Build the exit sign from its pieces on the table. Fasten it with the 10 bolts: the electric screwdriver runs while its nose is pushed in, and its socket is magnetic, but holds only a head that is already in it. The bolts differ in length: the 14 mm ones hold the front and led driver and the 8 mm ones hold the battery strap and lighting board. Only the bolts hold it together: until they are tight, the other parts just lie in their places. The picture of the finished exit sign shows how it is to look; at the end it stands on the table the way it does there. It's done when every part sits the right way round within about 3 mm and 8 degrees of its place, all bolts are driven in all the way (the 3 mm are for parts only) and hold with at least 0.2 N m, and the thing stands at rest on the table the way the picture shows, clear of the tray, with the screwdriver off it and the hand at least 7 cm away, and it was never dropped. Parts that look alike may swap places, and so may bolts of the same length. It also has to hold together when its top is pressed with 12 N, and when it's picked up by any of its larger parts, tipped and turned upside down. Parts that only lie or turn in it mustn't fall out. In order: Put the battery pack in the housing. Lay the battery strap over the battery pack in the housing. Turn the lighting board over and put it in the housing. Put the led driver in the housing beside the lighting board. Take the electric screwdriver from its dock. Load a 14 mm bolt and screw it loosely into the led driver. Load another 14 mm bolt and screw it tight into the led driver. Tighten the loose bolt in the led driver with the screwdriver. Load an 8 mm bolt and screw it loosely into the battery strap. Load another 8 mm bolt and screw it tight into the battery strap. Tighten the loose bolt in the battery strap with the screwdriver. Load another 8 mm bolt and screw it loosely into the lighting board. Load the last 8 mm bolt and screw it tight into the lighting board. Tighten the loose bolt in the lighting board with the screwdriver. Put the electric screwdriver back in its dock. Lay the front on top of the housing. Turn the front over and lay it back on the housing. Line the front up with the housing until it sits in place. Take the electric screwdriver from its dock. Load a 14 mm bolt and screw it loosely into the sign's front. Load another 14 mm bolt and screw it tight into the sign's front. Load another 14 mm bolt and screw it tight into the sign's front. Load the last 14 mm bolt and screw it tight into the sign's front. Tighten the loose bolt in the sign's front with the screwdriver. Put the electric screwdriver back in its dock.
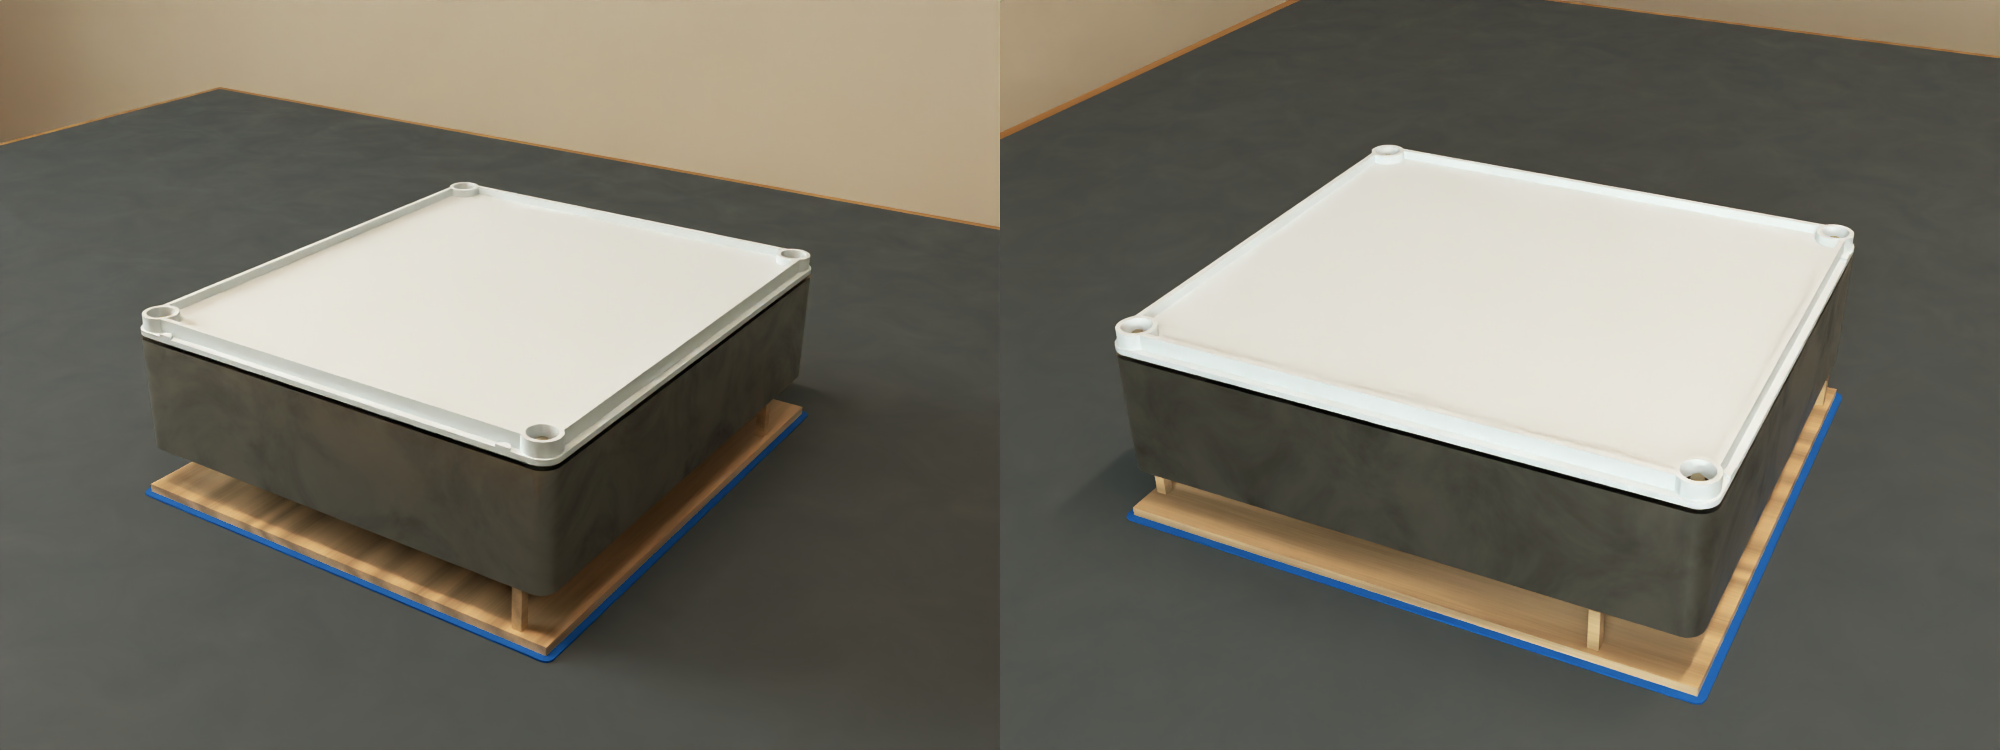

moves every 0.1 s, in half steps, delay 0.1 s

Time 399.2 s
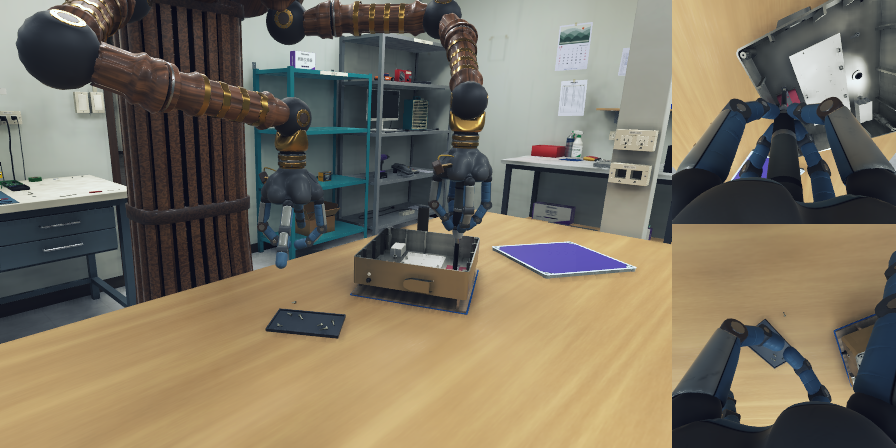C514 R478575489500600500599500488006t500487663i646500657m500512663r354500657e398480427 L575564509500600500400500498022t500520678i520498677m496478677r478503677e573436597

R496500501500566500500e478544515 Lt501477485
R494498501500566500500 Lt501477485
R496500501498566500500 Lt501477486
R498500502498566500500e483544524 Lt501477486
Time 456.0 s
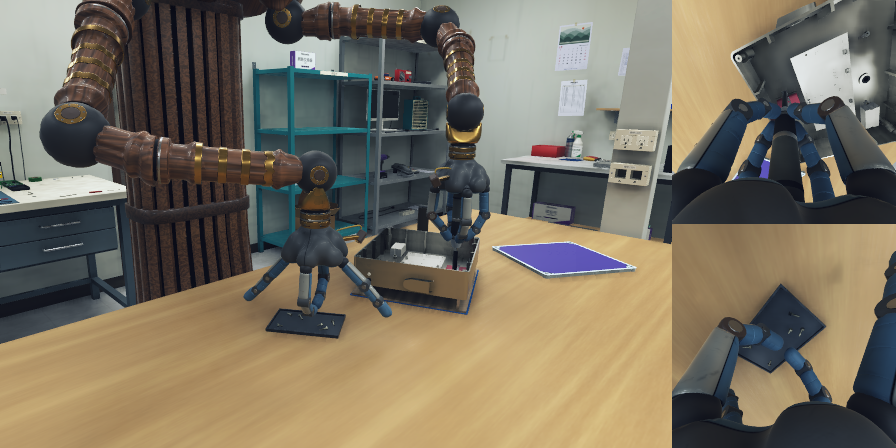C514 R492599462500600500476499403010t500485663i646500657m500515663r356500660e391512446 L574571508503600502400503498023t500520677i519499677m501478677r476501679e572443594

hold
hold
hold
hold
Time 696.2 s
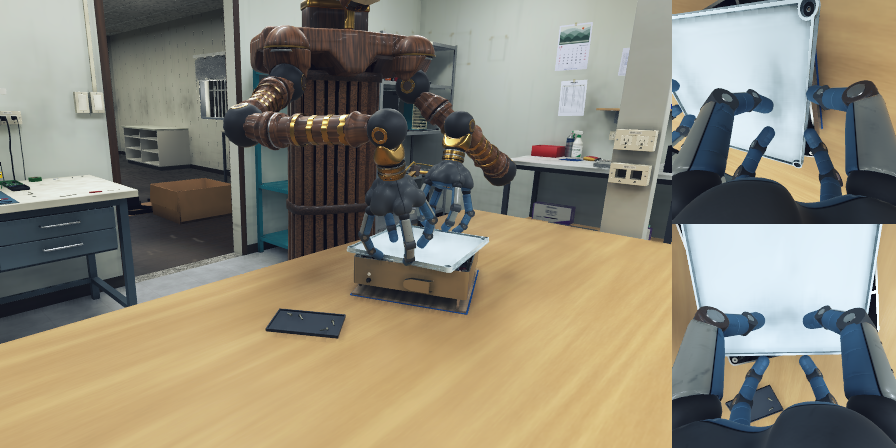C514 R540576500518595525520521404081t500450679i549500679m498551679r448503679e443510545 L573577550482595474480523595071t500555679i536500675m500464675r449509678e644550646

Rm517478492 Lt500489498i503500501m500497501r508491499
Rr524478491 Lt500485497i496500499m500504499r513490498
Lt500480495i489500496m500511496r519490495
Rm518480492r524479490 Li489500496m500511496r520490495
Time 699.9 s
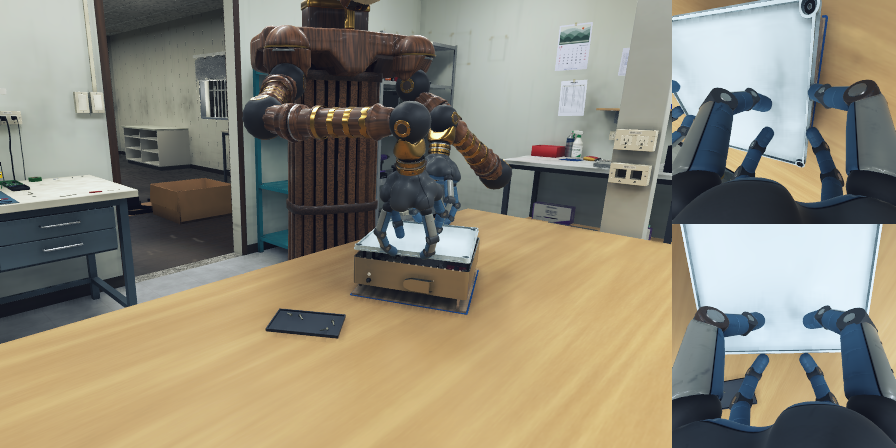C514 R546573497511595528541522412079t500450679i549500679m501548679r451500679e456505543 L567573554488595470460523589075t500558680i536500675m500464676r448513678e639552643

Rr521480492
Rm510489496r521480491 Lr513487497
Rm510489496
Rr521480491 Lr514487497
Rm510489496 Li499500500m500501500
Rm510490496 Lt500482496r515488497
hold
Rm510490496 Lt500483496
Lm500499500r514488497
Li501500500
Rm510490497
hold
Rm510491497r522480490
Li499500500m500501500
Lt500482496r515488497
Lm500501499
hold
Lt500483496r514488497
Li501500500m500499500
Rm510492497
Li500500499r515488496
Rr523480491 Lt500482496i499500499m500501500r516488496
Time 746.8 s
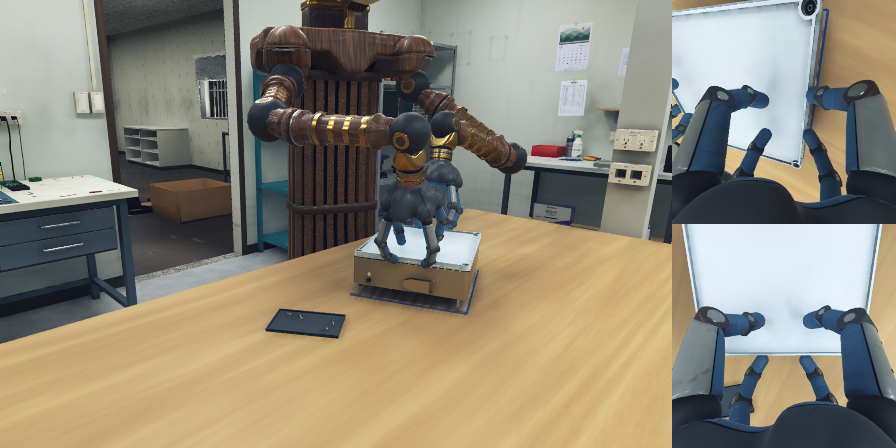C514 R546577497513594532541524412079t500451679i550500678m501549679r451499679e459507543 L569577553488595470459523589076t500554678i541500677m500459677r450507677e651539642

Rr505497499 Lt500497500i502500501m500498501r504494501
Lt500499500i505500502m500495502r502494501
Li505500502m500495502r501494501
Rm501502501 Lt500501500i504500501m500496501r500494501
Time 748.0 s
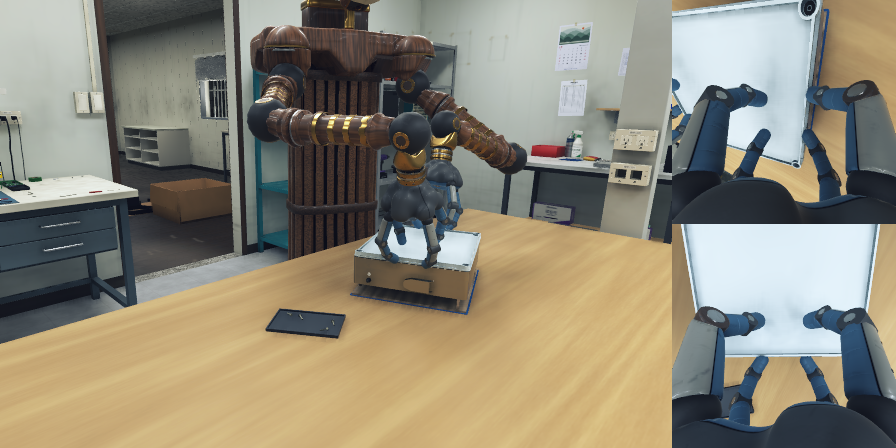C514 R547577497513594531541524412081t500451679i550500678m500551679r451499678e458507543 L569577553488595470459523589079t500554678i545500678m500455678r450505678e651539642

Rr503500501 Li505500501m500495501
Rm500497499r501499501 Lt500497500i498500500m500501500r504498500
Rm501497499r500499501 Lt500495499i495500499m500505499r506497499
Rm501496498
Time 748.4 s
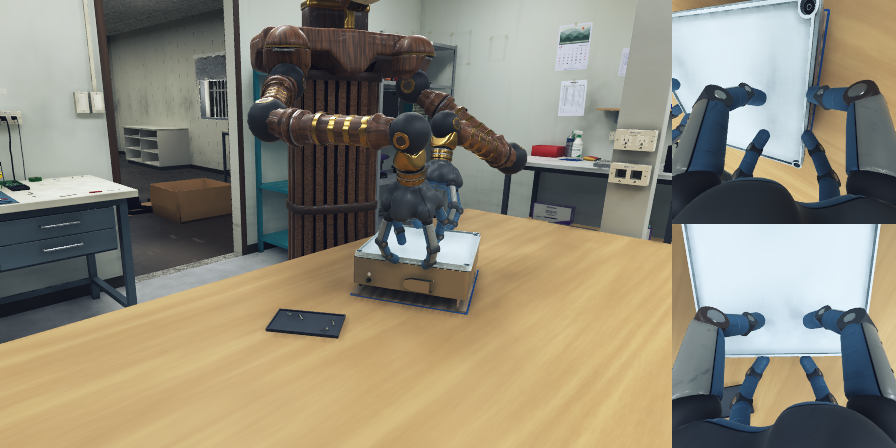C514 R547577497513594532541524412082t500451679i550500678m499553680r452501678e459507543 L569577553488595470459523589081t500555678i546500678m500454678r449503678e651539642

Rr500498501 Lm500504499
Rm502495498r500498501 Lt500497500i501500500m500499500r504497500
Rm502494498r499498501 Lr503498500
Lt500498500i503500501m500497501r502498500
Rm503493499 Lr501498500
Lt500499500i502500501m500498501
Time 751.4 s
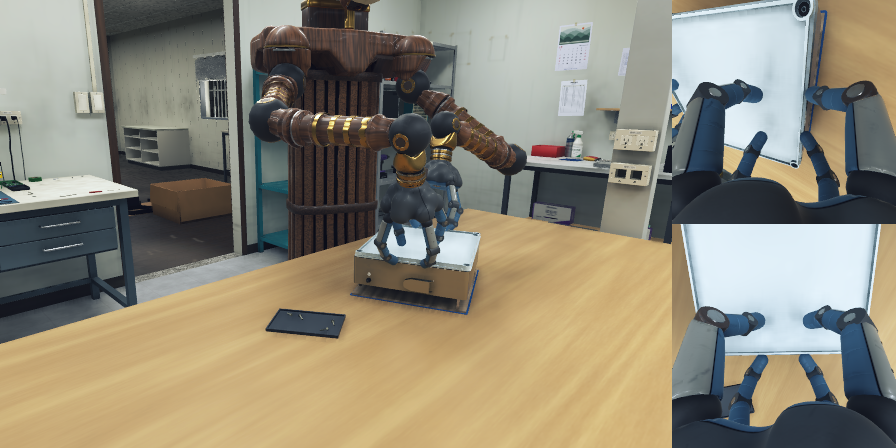C514 R546578496513594532541525412075t500451679i550500678m502545677r447500680e459507543 L569577554488594469459523588088t500554679i553500679m500447679r447500679e651540644

R500500502t500496500i504500501m500504501r500500499 L501502504t500503499i503500500m500497500r495500500
R498498500t500493500i507500500m499512502r499500498 Lr498500499
R498496500m498515503 L499498506t500502500
Ri504500500m498514502r499500499 L499496506r501500500
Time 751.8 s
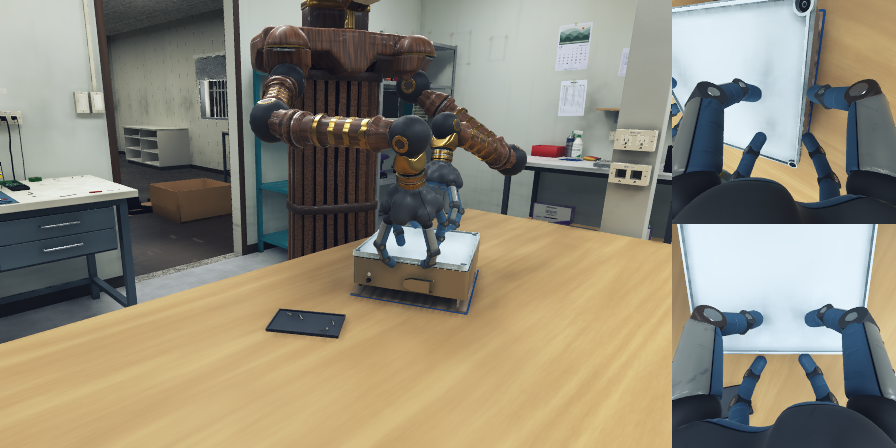C514 R546578495513593533541525412083t500445679i554500679m502548677r444500679e460507543 L570577555487594469459523588093t500557678i556500679m500444679r442500679e651540645

R498498500m499508501 L501498506
R496498497m499502500 L501498506
Rm500499500 L501498506
R498498500 L501498506
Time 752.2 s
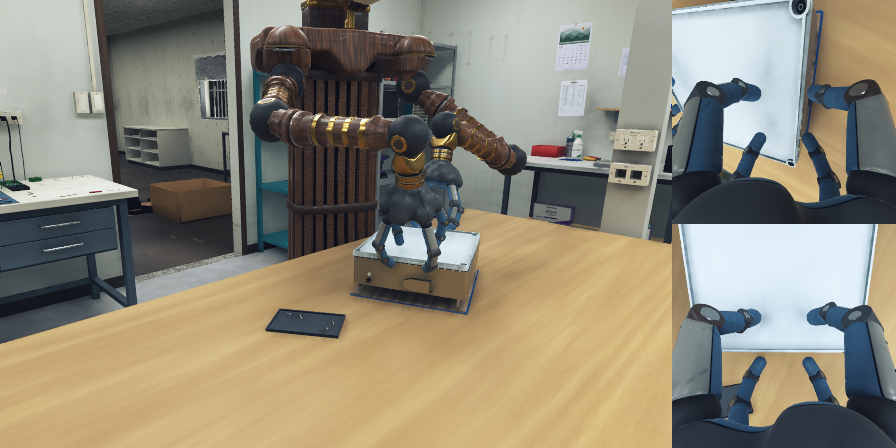C514 R546578495513593533541525413095t500444679i556500679m500558679r444500679e460507543 L570577556487594469459524588094t500557679i556500679m500444679r443500679e652540646

hold
L499500504
R500498502
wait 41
Rt500503500i497500500m500498500r503500500 Lt500497500i498500500m500503500r503500500
Rt500505500i495500500m500495500r505500500 L498498502t500495500i495500500m500505500r505500500
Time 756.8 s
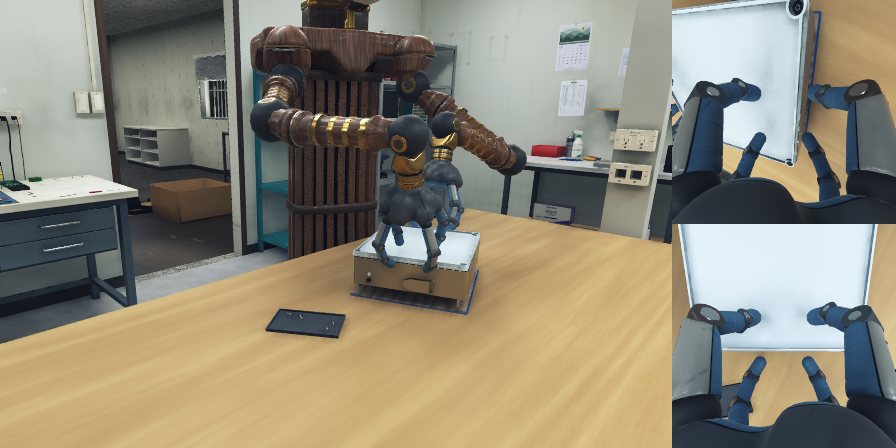C514 R546578494513593533541525412094t500444679i556500679m500557679r444500679e460507543 L570577557487594469459523588094t500557679i556500679m500444679r443500679e652541646

R497496504t500505500i495500500 L496498503t500495500r505500500
R495496505498500500500t500504500i496500500m500495500r505500500 L494498503498498500500t500495500i495500500m500504500r505500500e500496498
R495496505t500503499i496500499m500497499r504500499 L494498503t500496499i496500499m500504499r505500499
R495496507498500502500t500508498i489500497m500490497r511500497 L493498505496500499500t500491498i488500497m500512497r513500497
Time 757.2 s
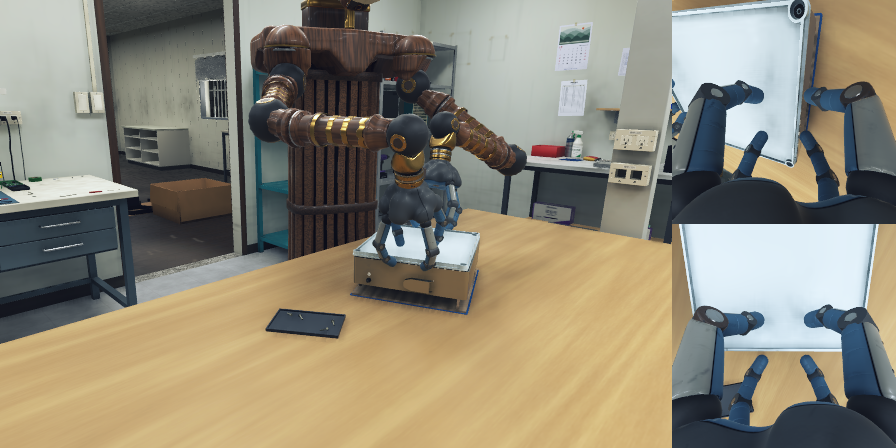C514 R545577495513594532541524412082t500450679i551500679m500551679r449500679e459507543 L569577557488594468459524588082t500551679i551500679m500449679r449500679e652540646

R497496508t500501500i499500500m500499500r501500500 L493500505t500499500i499500500m500501500r500501500
R499496508498498500500t500498501r498500501 L494498501t500502501i502500501r497500501
R499496508 L496498497m500495502
R501498508500500500500 L497500496
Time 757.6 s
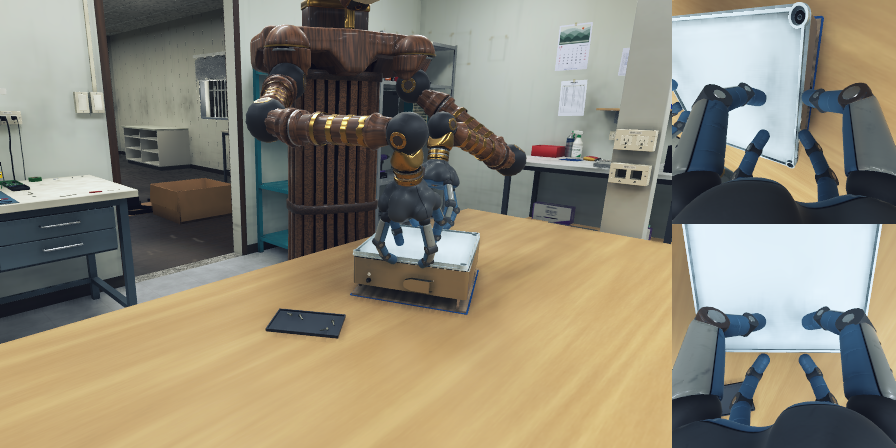C514 R545577496513594531542523412078t500451679i548500678m500549678r452500678e457507543 L568577557488594467459525587077t500549679i548500678m500452678r452500679e651541646

R501498506 L497500496
R503498508 L497498496
R503498508 L497498496
L499498496
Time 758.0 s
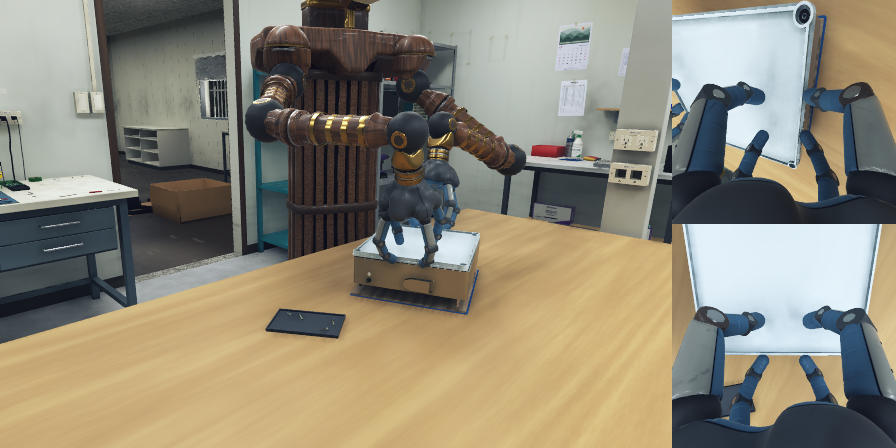C514 R545577497513594531542524412081t500450679i549500679m499551679r450501679e457507543 L568577556488594467459525588080t500550679i549500679m500451679r450501679e651540645

R503498504
Rr501499500 L500500498
Rm502498500 L502500498
R502498502 L502500498
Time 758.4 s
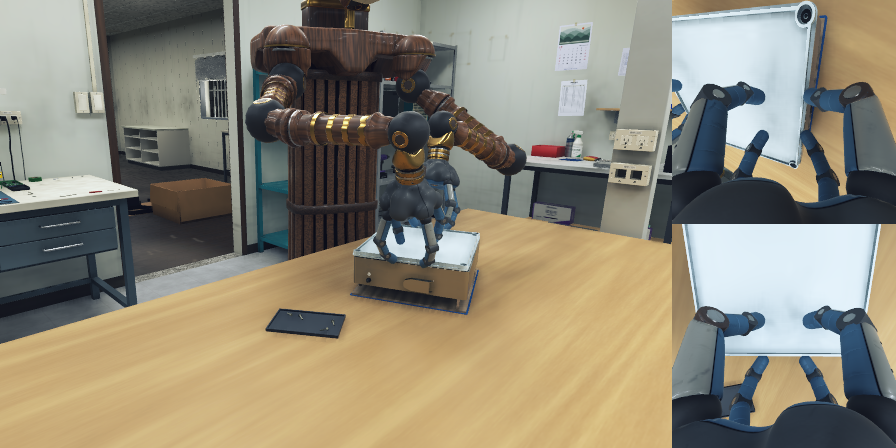C514 R546577497512594531542524412081t500450679i549500679m499551679r449501679e457507543 L568576555488594468459525588080t500550679i549500679m500451679r449501679e651540644

Rr501499500 Lr502498500
R501498504m502498500 L502500500
Rr502499500
hold
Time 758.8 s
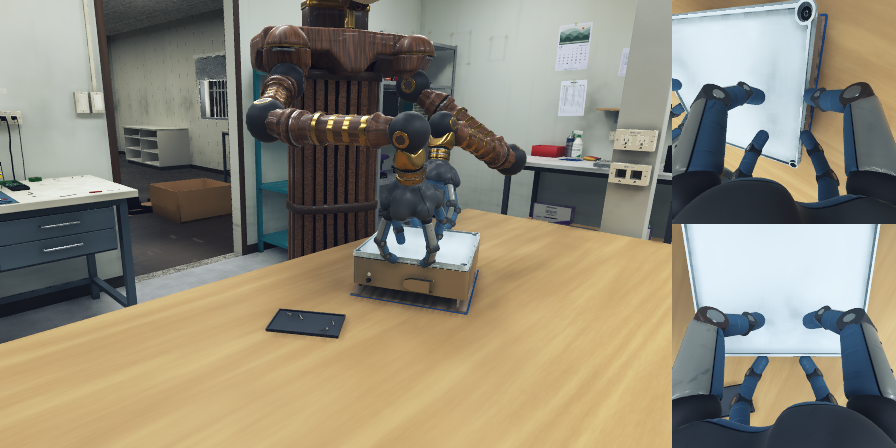C514 R546577497512594531542524412081t500450679i549500679m499551679r449501679e458507543 L568576555488594467459525588080t500550679i549500679m500451679r450501679e651540645

hold
Lr502497500
Rm502497500r502498499
Lr502497499
hold
Rm503497499r503498499 Lt500499499
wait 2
Rr503499500 Lr503497500
Lt500499500
hold
L498498500
Rm502497499
Lt500499500
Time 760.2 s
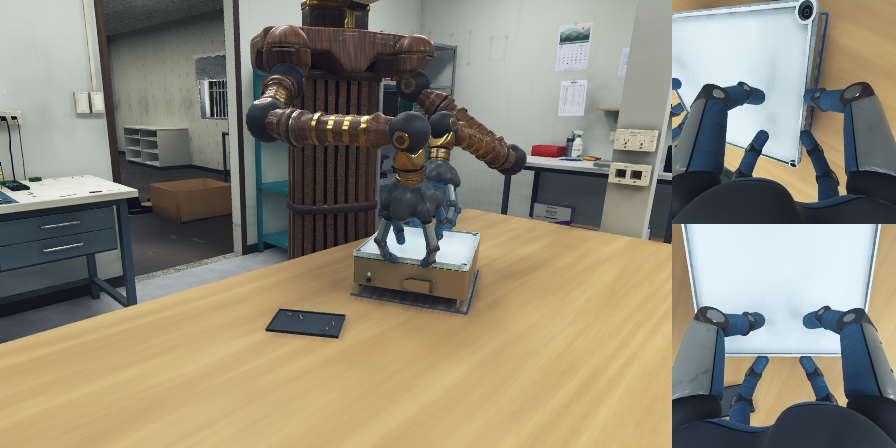C514 R546577497512594531542524412080t500450679i549500679m500550679r450500679e458507543 L568577555488594467459525587080t500550679i549500679m500451679r450500679e651540645

hold
Lr503496499
hold
Rr503499499 Lt500499500
hold
hold
Lr504496499
Rm502496499
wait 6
Rm501496498 Lt500500501r505496500
hold
hold
Lr505496499
Rr504499499
Lt500500499
hold
Rm501495499 Lr505496498
hold
hold
hold
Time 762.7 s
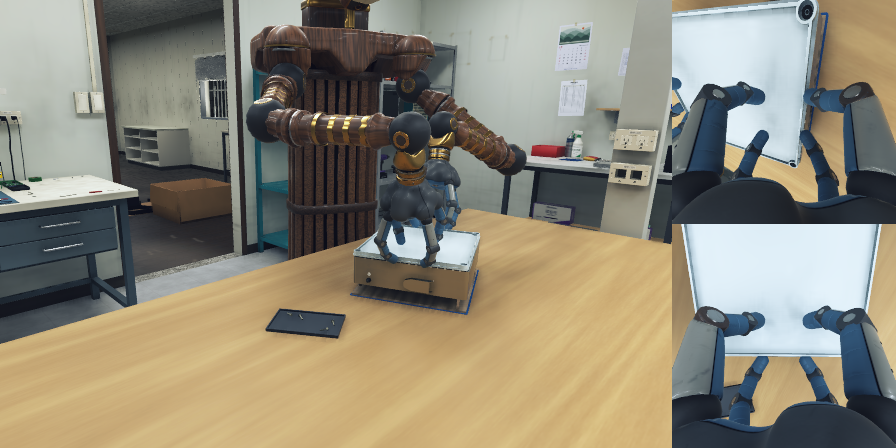C514 R546577497512594531542524412080t500450679i549500679m500550679r450500679e458507543 L568577555488594467458525587080t500550679i549500679m500451679r450500679e651540645

hold
hold
Rm502495500
Lr505495499
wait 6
Rm502496498
hold
hold
Rr504499500
hold
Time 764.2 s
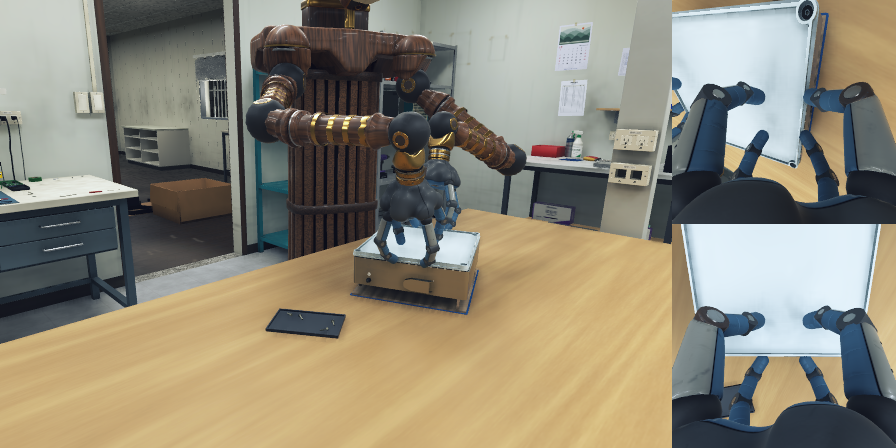C514 R546577497512594531541524412080t500450679i549500679m500550679r450500679e457507543 L568577555488594467458525587080t500550679i549500679m500451679r450500679e651540645

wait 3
Rr504499499
hold
Lr506496498
hold
hold
Lr506496499
hold
L498498500498500500500
Rm501496499
hold
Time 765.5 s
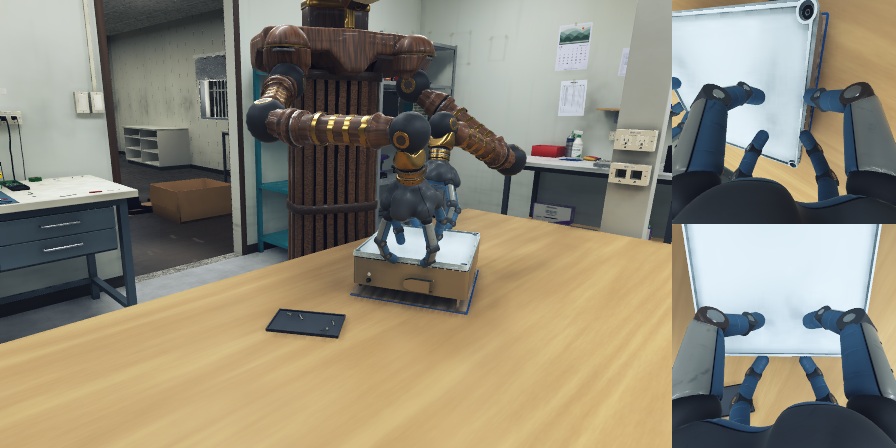C514 R546577497512594531542524412080t500450679i549500679m500550679r450500679e458507543 L568577555488594467458525587080t500550679i549500679m500451679r450500679e651540645

Lt500500501
hold
hold
Rr504499498
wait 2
Rr504499499
Lt500501499
hold
Lr506496498
hold
Rm502496500
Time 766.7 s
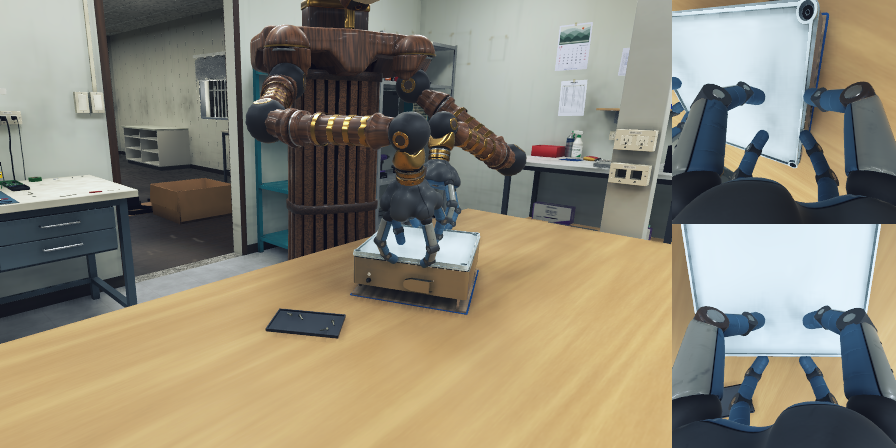C514 R546577497513594531542524412080t500450679i549500679m500550679r450500679e457507543 L568577555488594467458525587080t500550678i549500679m500451679r450500679e651540645

Lt500499500
hold
Rm502496499 Lt500499501
hold
hold
Rr505499499
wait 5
Lt500501500
hold
Rm502497498
hold
Rr505499500 Lr506497499
hold
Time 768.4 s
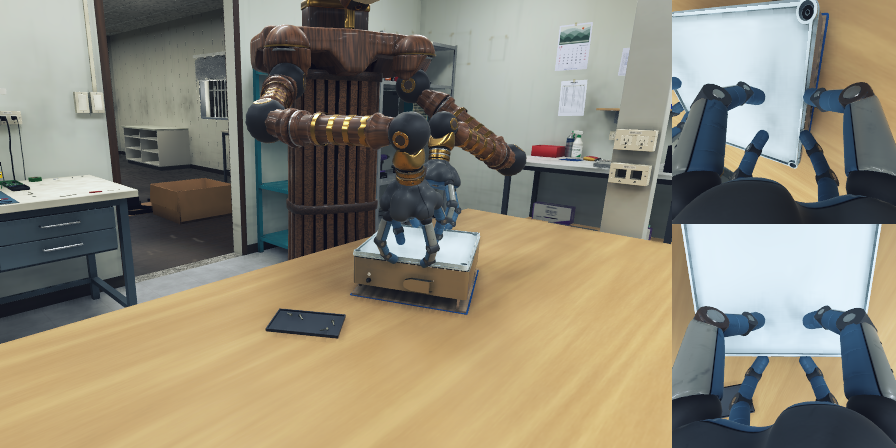C514 R546577497512594531542524412080t500450679i549500679m500550678r450500679e457507543 L568577555488594467458525587080t500550679i549500679m500451679r450500679e651540645

hold
Rm502496499
R501496506r504498499
R501496508 L496500499
R503498508m502496499
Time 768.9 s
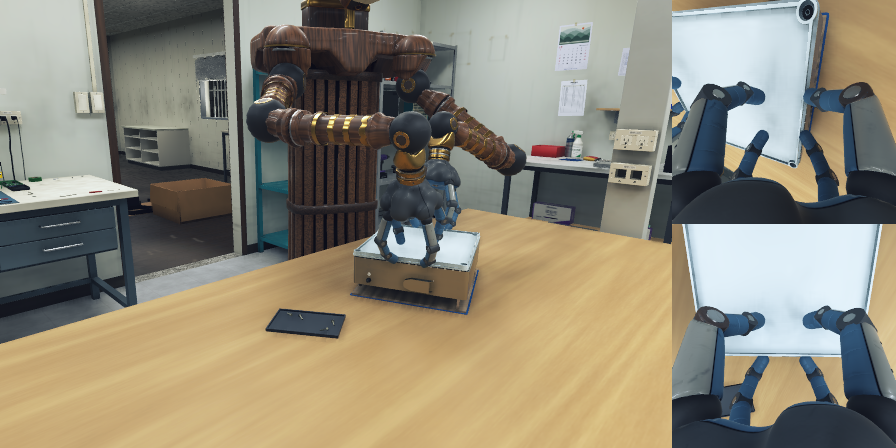C514 R546577497512594531542524412081t500450679i549500679m500550679r451501679e458507543 L568577555488594467458525587080t500550679i549500679m500451679r450500679e651540645

L496500497
Rm503495499
R505498507 L496500497498500502500
R505498507500498498500
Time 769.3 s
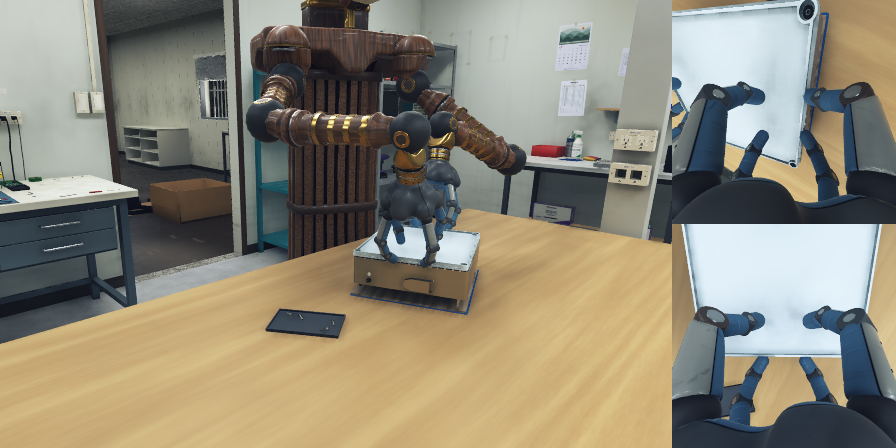C514 R546577497512594531541524412081t500450679i549500679m499551679r450501679e457507543 L568577555488594468458525587080t500550679i549500679m500451679r450501679e651540644

R507498505r505496498 Lt500499499r506496498
Rm504494499 L498500498498498500500
Lr507495498
L498500498
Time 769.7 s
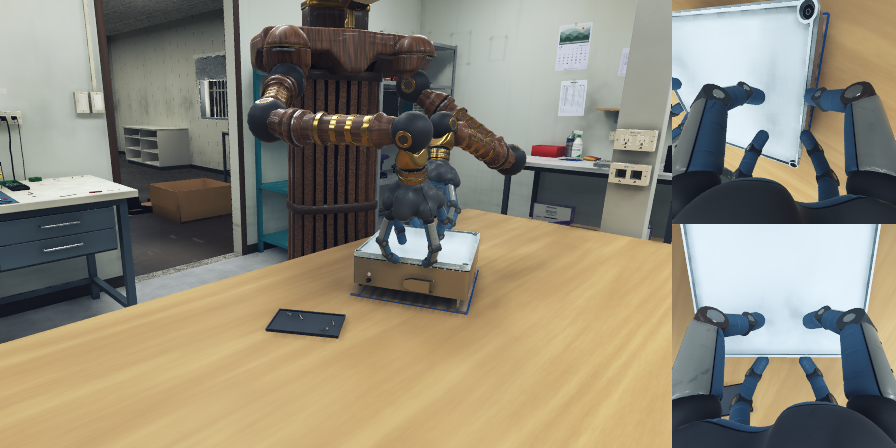C514 R547577497512594531542523412081t500450679i549500679m499550679r449501679e458507543 L568577555489594468457525587081t500551678i549500679m500451679r450501679e651540644

R501498506r506496499 Li497500500m500504499r505498499
Lt500495499i493500498m500508498r508499498
Rm505494499 Lt500492499i488500497m500512497r512499497
Rr506495499 Lt500493498i491500497
Li496500499m500504499r510499498
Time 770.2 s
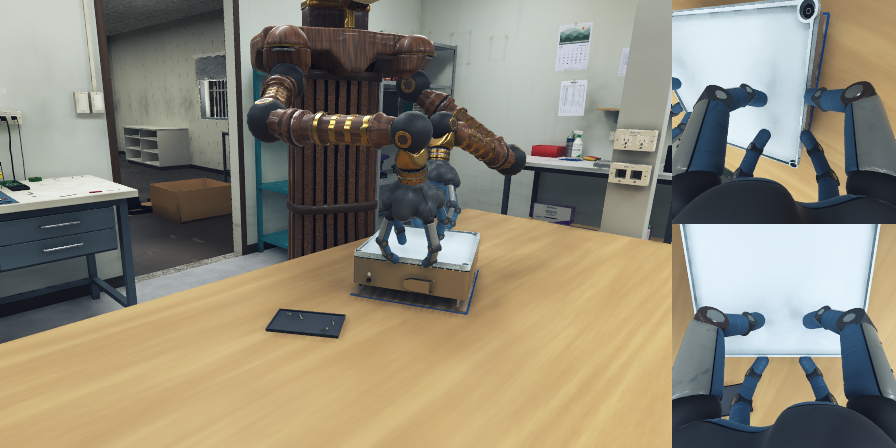C514 R547577497512594531542523412080t500450679i549500679m499550679r449501679e458507543 L568577555488594468457525587073t500550678i543500677m500457677r450501678e651540644

Rr507495499 Lt500497499i503500501m500498500r506498498
Lt500498500i505500502m500495501r504498499
Lt500499500i506500502m500494502r503498500
Li505500501m500495502r502498500
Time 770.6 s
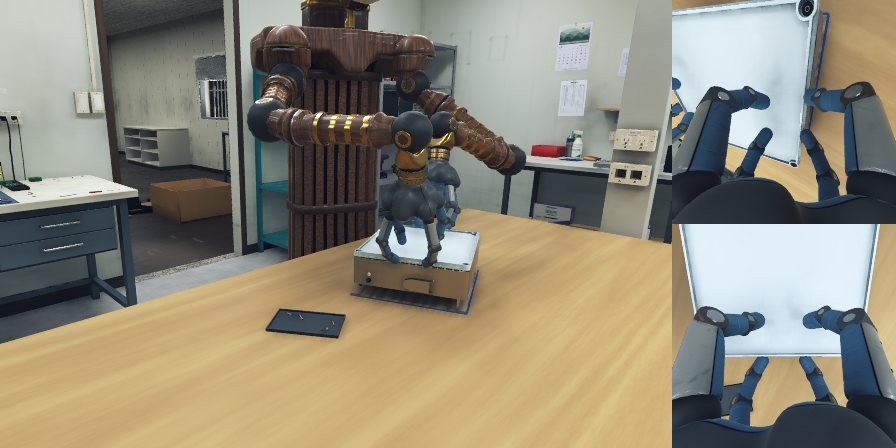C514 R547577497512594531542523412080t500450679i549500679m500550679r450501679e458507543 L568577555489594468457525587071t500550678i541500677m500460676r451502678e651540644

Lt500499500m500496501
Rm505494498 Li503500501r501497500
Rr507495498 Lt500500501m500498500r500497500
Li502500500m500498500
Rr506494498
